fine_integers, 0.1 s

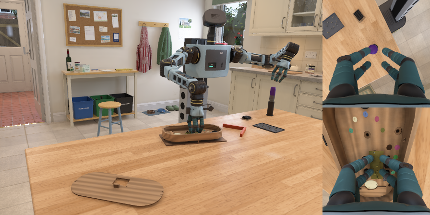R 511 -480 805, 0 1 -100, 95 -30 0, 12, tips 19 -13 131, 19 15 131, -19 15 131, -19 -14 131. L 403 291 1012, -17 -30 -94, -86 50 0, 24, tips 18 20 131, 19 -20 131, -19 -20 131, -19 20 131. Base. Camera 1443 -1255 1228, -83 51 -25, 52 86 2
51131,-47990,80503,-25342,-18536,-102,1182,1863,-1321,13091,1857,1480,13073,-1857,1499,13097,-1857,-1430,13102,40299,29101,101182,14096,-24514,2478,2368,1831,2021,13098,1857,-1967,13099,-1857,-2013,13081,-1857,2049,13088,0,0,0

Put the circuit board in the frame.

51148,-48066,80227,-25343,-18537,-228,0,1863,-981,12966,1857,862,12865,-1857,859,12870,-1857,-807,12854,40291,29092,101189,14094,-24515,2488,2397,1828,2017,13095,1857,-2038,13090,-1857,-2019,13076,-1857,2046,13072,-1,5,-1
